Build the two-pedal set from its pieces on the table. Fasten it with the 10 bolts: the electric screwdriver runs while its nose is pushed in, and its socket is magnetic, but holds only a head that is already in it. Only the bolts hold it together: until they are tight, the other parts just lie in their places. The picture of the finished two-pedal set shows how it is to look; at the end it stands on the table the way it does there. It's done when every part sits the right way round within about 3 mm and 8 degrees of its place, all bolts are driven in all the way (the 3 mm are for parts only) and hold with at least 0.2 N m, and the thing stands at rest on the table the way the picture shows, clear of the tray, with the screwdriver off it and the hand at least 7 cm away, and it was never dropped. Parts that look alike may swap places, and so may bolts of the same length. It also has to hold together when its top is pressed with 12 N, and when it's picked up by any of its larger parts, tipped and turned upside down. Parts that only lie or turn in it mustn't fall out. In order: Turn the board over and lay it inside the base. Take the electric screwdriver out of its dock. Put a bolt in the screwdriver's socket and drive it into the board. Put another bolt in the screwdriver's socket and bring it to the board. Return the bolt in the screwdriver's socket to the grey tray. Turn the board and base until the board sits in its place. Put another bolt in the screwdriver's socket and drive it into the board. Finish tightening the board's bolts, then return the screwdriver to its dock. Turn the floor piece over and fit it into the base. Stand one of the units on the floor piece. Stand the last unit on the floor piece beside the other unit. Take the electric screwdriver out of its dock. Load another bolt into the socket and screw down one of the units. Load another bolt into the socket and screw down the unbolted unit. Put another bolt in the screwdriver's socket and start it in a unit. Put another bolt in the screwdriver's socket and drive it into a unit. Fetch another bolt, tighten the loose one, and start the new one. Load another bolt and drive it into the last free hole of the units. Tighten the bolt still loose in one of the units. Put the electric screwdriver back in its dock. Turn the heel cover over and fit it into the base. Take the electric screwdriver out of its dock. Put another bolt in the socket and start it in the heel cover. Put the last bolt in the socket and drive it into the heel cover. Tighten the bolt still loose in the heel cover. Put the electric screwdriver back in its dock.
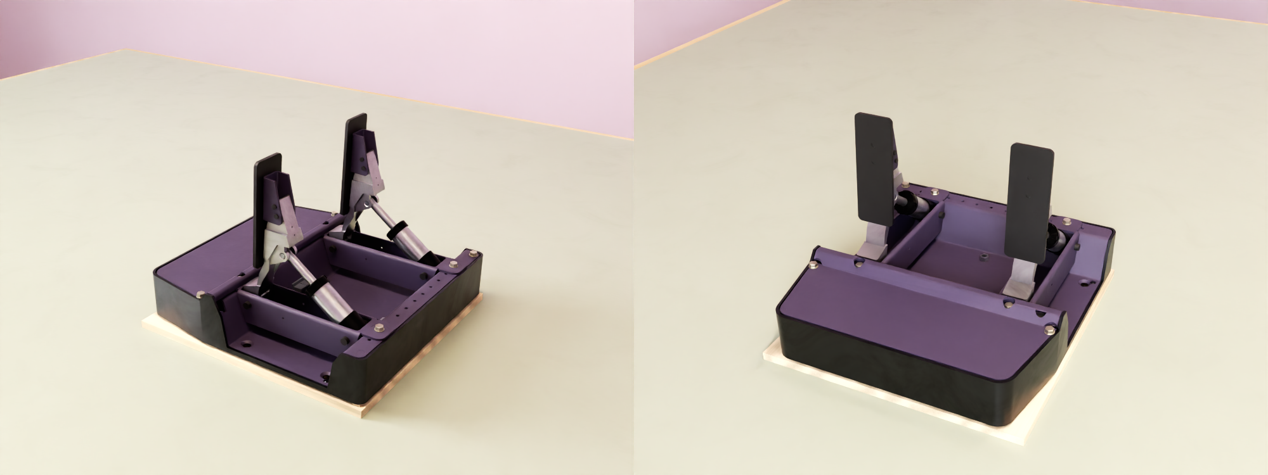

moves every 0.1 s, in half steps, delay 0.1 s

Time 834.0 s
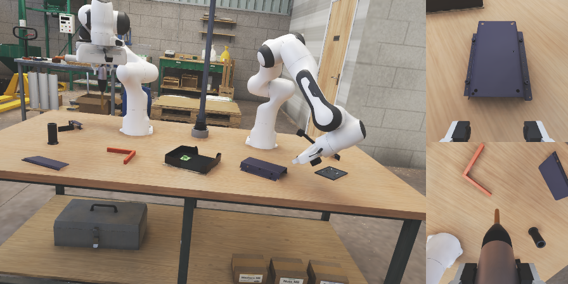C517 R382546591500600499417500444037e338500704 L595610566434565539550500586051e571501617

R400524516500528500500
R398522518498528501500e508516542
R399522520498528501500
R400522522501528502500e509510533
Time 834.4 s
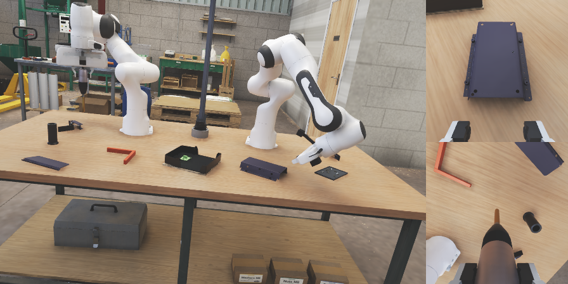C517 R360551594500600499407500462037e340503713 L595610566434564539551500586051e571501617

R400522522501528502500
R401524526500528500500
R404526527500526500500e508508523
R416532525500524500500
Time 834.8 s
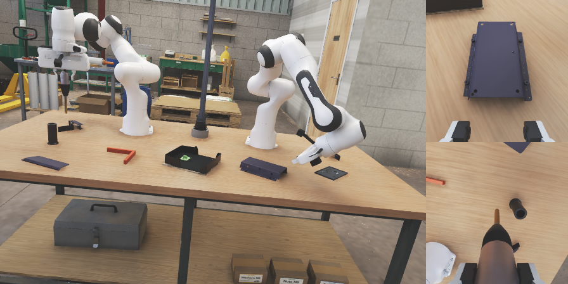C517 R339556599500600499402500482037e342504720 L595610566434564539551500586051e571501617

R429540522501520502500
R450554515501512502500e496510508
R469566509499508503500
R489574504
